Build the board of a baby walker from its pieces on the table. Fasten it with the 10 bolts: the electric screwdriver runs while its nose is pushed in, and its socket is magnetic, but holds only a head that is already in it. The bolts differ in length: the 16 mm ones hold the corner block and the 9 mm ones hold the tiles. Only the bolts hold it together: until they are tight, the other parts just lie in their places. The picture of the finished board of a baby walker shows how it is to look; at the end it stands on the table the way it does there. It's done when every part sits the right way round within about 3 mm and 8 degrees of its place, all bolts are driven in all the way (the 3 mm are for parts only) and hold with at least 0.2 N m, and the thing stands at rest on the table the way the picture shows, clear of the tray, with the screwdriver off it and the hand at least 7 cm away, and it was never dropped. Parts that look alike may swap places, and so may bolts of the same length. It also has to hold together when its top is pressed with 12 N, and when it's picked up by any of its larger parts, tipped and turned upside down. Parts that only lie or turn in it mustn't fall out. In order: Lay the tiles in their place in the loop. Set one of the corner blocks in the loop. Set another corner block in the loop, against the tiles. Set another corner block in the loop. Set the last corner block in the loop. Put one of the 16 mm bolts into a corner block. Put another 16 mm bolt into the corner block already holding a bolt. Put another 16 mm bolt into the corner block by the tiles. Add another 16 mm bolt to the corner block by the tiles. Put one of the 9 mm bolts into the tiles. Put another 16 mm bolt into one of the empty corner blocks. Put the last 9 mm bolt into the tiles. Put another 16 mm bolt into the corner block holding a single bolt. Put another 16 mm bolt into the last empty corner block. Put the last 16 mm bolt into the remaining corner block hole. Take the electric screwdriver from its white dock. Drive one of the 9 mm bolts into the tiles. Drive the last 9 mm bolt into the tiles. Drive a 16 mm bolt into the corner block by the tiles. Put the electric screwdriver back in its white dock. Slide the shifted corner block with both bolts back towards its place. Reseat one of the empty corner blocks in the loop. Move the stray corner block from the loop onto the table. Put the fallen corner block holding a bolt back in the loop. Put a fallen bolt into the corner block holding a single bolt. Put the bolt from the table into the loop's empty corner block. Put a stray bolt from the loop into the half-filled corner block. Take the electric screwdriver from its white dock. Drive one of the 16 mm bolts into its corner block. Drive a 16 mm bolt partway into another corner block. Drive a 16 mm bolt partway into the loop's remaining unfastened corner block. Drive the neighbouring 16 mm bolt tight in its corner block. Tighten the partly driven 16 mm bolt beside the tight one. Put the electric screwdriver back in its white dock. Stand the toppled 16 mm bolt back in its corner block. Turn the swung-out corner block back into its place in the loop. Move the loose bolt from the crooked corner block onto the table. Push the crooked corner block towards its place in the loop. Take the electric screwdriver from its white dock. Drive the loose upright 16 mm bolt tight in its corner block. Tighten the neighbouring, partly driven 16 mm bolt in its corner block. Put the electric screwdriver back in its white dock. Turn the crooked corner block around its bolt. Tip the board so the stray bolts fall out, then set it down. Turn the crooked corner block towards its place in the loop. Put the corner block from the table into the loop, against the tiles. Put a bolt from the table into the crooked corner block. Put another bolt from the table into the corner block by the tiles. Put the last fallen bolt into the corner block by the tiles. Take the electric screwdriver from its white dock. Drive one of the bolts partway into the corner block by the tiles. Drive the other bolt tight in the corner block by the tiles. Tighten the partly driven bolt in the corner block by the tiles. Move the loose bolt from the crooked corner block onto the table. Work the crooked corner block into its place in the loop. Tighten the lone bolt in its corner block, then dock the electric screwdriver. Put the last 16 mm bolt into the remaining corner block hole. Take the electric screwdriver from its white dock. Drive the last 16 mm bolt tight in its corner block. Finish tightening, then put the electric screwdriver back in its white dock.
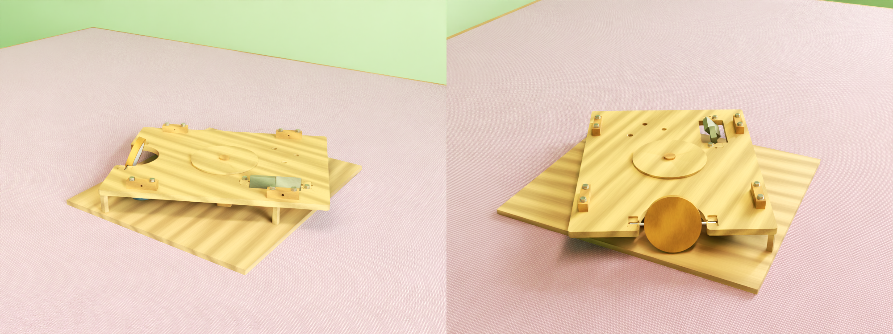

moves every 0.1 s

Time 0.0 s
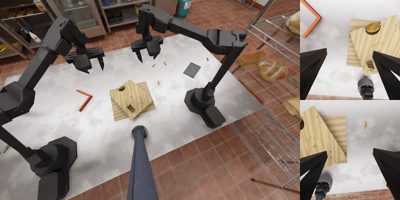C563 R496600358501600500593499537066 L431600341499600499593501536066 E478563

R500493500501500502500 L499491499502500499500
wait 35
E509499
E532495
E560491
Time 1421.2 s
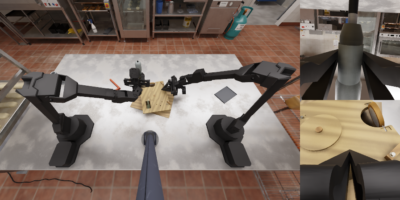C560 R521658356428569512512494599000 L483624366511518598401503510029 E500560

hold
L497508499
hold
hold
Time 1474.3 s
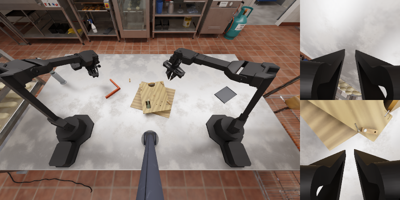C560 R532642368494600507426491567012 L389644381451586512548538421015 E500560

R484498498502477499500 L560485496511494476500
R484498498502477499500 L562483495510494476500
R484498498501477499500 L563481495509494475500
R485498498501478499500 L563477493508494475500
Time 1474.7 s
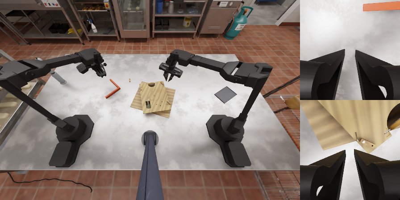C560 R528644367495600506411493545012 L408643378472595515562530428015 E500560

R485498498501479499500 L562474492507494475500
R485499498502480499500 L561471490506493475500
R485501498502481500500 L561469488505494474500
R487508498501483500500 L557469488504494476500
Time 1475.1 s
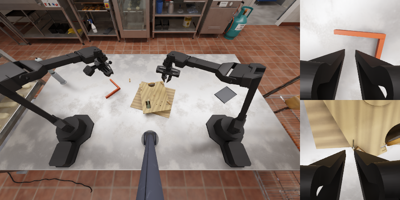C560 R524646366497600505403496523012 L426639374495599516573515434015 E500560

R491516498501487500500 L552469488504495478500
R494518499501491500500 L543471491503496482500
R496517499 L533474493503497485500
R498512499 L522477497
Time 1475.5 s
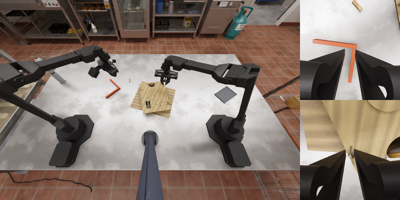C560 R523653365497600504401497514012 L438635370511598516578502437015 E500560

hold
hold
L505484503504500496500
hold
hold
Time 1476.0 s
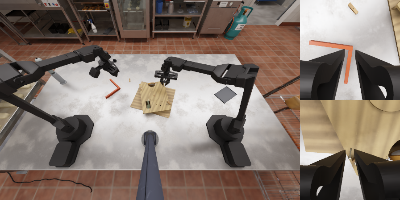C560 R523654365497600504401497513012 L440634370513598516578500438015 E500560

hold
hold
hold
hold
hold
hold
L503485503
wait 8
R498497500
R498499499
R498502499
R497505499
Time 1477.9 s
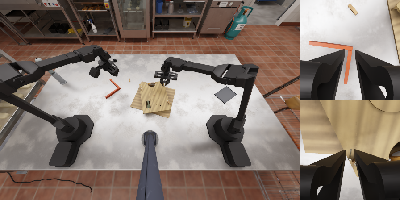C560 R523655365497600504401497513012 L440634370513598516578500438015 E500560

R497506499
R498505500
R499503500
R499502501
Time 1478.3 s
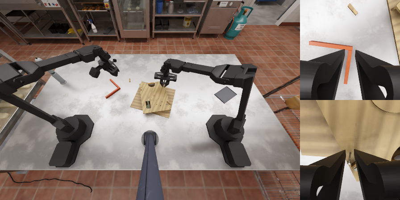C560 R522657365497600504401497513012 L440634370513598516578500438015 E500560

R499502501
R499501501
R499501501
R499500501
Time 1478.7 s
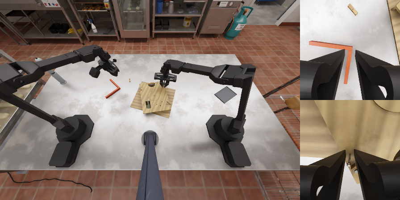C560 R522659365497600504401497513012 L440634370513598516578500438015 E500560

R499500501
hold
R500500501500500501488
hold
hold
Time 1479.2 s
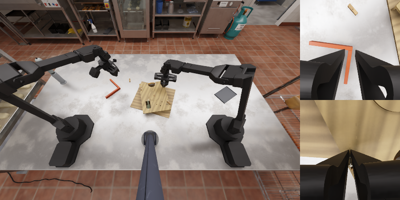C560 R522659365497600504401496513001 L440634370513598516578500438015 E500560

hold
hold
hold
hold
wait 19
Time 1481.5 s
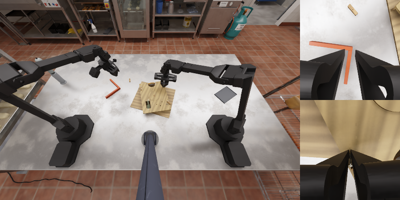C560 R522659365497600504401496513002 L440634370513598516578500438015 E500560

hold
hold
hold
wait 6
R499497501 L503487502
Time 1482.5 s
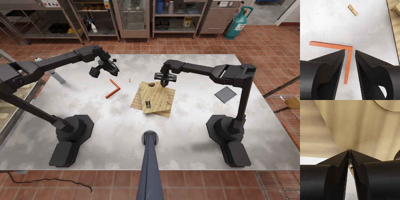C560 R522659365497600504401496513002 L440634370513598516578500438015 E500560

R497485502502500502500 L507491502501501497500
R495470503503500503500 L512494501499502496500
R493457503506499503500 L521495500496504494500
R489446503509499503500 L530497499493506492500
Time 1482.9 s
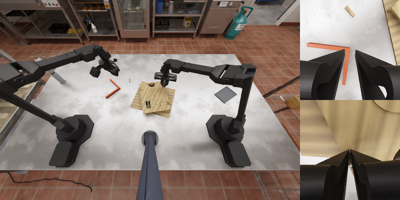C560 R522657365498600504401497513002 L442634370516598514577497437015 E500560

R483443502515497503500 L540495498491507489500
R478448500519495502500 L546494497490509486500
R475457497522493501500 L549492496489510484500
R473464495523492501500 L549490495489510483500
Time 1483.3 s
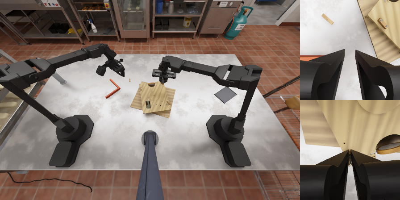C560 R518647364500598519400498509002 L454634368528596500570480431015 E500560

R472466495524492502500 L549487495489510482500
R471466494524492503500 L548485495490510482500
R470464493523491504500 L548484495491511481500
R469462491522490506500 L546483495491511481500
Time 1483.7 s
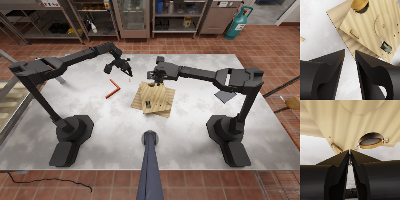C560 R509641362498591541400498500002 L469633367544588485556460428015 E500560

R469461489521490507500 L545481495492511480500
R471462488519491507500 L543479495492511480500
R475465488516492507500 L541478495493511479500
R480467489513493506500 L540477495494511479500
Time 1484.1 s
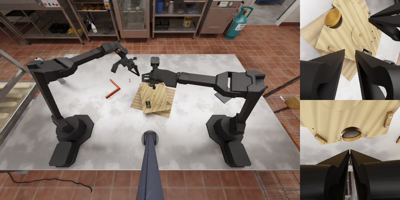C560 R500635358490582557401495489002 L481629365558576470537443427015 E500560

R485470492510494506500 L538479494495510480500
R489472494508495506500 L537481493496509482500
R493475496506497505500 L534486492497507485500
L530492491499505489500
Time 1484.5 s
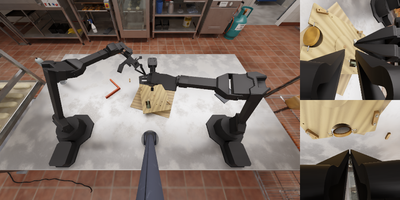C560 R496632355485577562402494483002 L492626364567562460519433428015 E500560

L523497491499502493500
L517500492
L511498495
hold
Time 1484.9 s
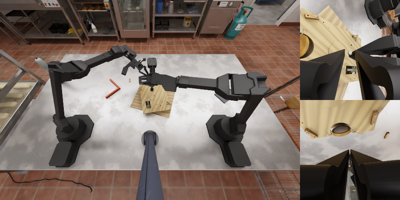C560 R496632355484576563402494483002 L498628361569559458515432429015 E500560

hold
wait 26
L502494499
L503495498
L504497497
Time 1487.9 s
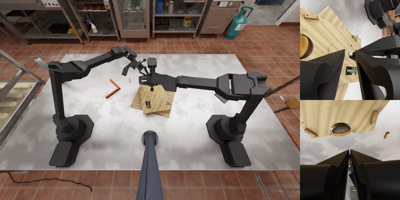C560 R496632355484576563402494483002 L498628361569559458515431429015 E500560

L505497496
L505497495
L505497496
L505497496
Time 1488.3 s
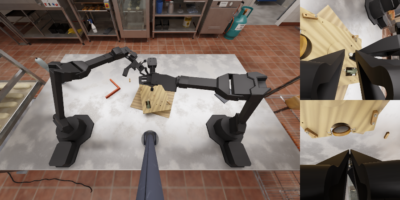C560 R496632355484576563402494483002 L499629360569559458515431429015 E500560

L505496497
L505497498
hold
hold
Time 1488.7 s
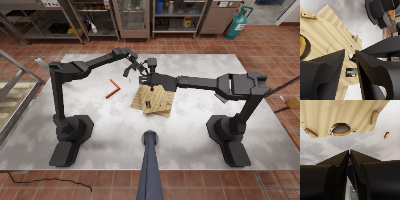C560 R496632355484576563402494483002 L500630359569559458515431429015 E500560

L503494499501501498485
hold
hold
hold
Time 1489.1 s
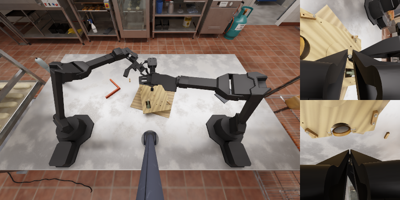C560 R496632355484576563402494483002 L500630359570558458514431429006 E500560

hold
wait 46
R499482501502500504514 L501493500
R498484501502500503509 L501489500502500498500
R498486501 L501487500
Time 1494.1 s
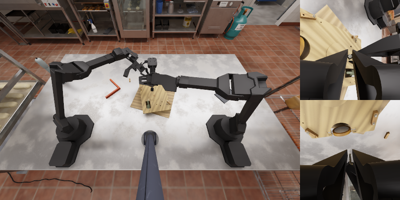C560 R496632355484576563402494483010 L500630359570558458514431429006 E500560

hold
R499483499501500503500 L501487500502500497500
R500476495501500504500
R502469491500502506500 L499484501
R503463490499506509500 L494480503503500497500
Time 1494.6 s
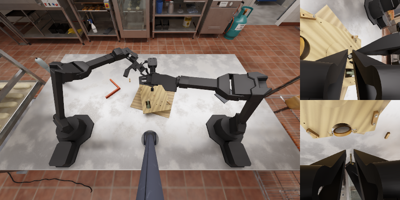C560 R496631354485577563402494483011 L500630359570558458514431429006 E500560

R504467493497511511500 L488476506506499497500
R505481500495516511500 L480475511511498497500
R505491507494519512500 L475476516517497497500
R506496511493520512500 L472480517522495497500
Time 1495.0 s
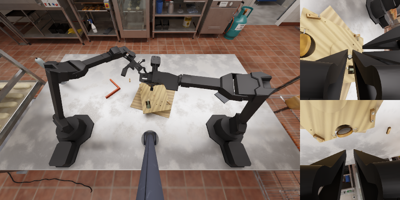C560 R498628352487579560401485499011 L496629361570561462515436425006 E500560

R507500513493521512500 L471486515524495497500
R507500512493521511500 L470489511526496498500
R506499511493521512500 L469492510526497500500
R505499511493520512500 L468494509526497501500
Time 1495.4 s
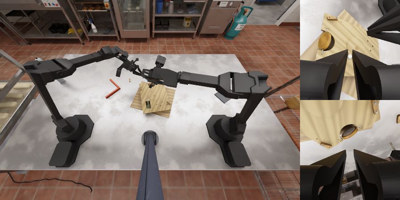C560 R501631356492583556406475524011 L486630365571568481517456412006 E500560

R505499511493520511500 L466495509526498502500
R505498511494520511500 L465496507526499502500
R505498511494521511509 L465495505525499503500
R504498510494521511500 L468495503522499503500
